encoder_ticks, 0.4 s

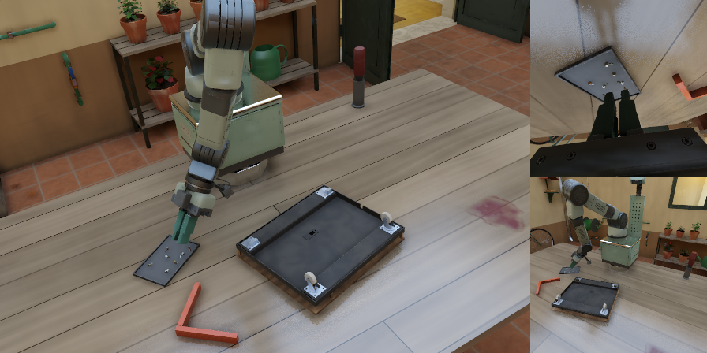R joints 11 57 -16 143 24 -43 34, 271 -273 60, 18 -57 -80, 95 30 0, 10. Camera 1191 -469 869, -73 35 -58, 48 87 -9
2169,2695,1868,3670,2322,1560,2439,10

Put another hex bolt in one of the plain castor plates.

2093,2854,1883,3633,2461,1383,2489,10
